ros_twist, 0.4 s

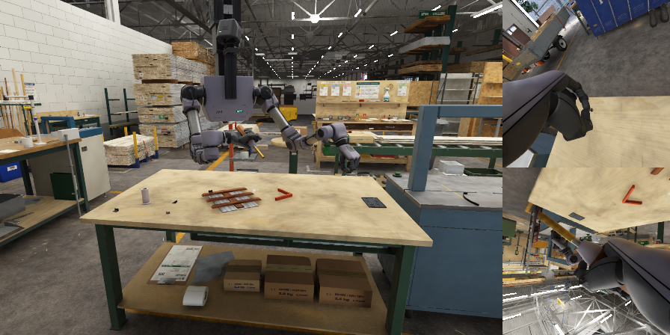R 525 26 1220, 26 81 52, -41 59 -70, 0, tips 36 61 104, 21 36 70, 5 35 70, -10 31 66, -25 29 63. L 598 448 1010, 0 0 -100, -98 -17 0, 0, tips 16 -41 108, 21 -52 109, 5 -44 67, -12 -41 59, -27 -39 54. Base. Camera 1679 -388 1384, -92 30 -26, 31 95 0

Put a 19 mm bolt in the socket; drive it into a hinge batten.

right_twist: {linear: {x: 0.000, y: 0.000, z: 0.000}, angular: {x: 0.00, y: 0.00, z: 0.00}}
right_gripper: {position: 0.000}
right_thumb: {thumb_x: 0.000, thumb_y: 0.000, thumb_z: 0.000}
right_index: {index_x: 0.000, index_y: 0.000, index_z: 0.000}
right_middle: {middle_x: 0.000, middle_y: 0.000, middle_z: 0.000}
right_ring: {ring_x: 0.000, ring_y: 0.000, ring_z: 0.000}
right_little: {little_x: 0.000, little_y: 0.000, little_z: 0.000}
left_twist: {linear: {x: 0.000, y: 0.000, z: 0.000}, angular: {x: 0.00, y: 0.00, z: 0.00}}
left_gripper: {position: 0.000}
left_thumb: {thumb_x: 0.000, thumb_y: 0.000, thumb_z: 0.000}
left_index: {index_x: 0.000, index_y: 0.000, index_z: 0.000}
left_middle: {middle_x: 0.000, middle_y: 0.000, middle_z: 0.000}
left_ring: {ring_x: 0.000, ring_y: 0.000, ring_z: 0.000}
left_little: {little_x: 0.000, little_y: 0.000, little_z: 0.000}
cmd_vel: {linear: {x: -0.123, y: 0.058}, angular: {z: 0.085}}
